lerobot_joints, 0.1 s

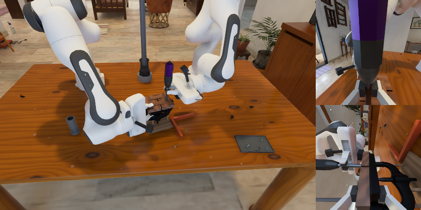R joints 4 45 18 108 71 85 -60, 493 22 134, -51 86 -1, 1 0 -100, 34. L joints -18 11 29 155 117 81 12, 447 101 208, 30 -95 5, -95 -30 2, 10. Camera 1118 3 669, -78 6 -63, 7 100 1
{"right_j1.pos": 3.6, "right_j2.pos": 44.9, "right_j3.pos": 18.3, "right_j4.pos": 108.5, "right_j5.pos": 71.5, "right_j6.pos": 85.1, "right_j7.pos": -60.3, "right_grip.pos": 42, "left_j1.pos": -18.2, "left_j2.pos": 10.7, "left_j3.pos": 29.3, "left_j4.pos": 155.3, "left_j5.pos": 117.0, "left_j6.pos": 81.2, "left_j7.pos": 12.1, "left_grip.pos": 13}

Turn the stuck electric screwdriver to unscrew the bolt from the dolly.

{"right_j1.pos": 3.6, "right_j2.pos": 45.1, "right_j3.pos": 18.3, "right_j4.pos": 108.3, "right_j5.pos": 71.3, "right_j6.pos": 85.3, "right_j7.pos": -59.6, "right_grip.pos": 0, "left_j1.pos": -17.3, "left_j2.pos": 8.6, "left_j3.pos": 31.0, "left_j4.pos": 158.9, "left_j5.pos": 127.1, "left_j6.pos": 81.0, "left_j7.pos": 9.3, "left_grip.pos": 1}
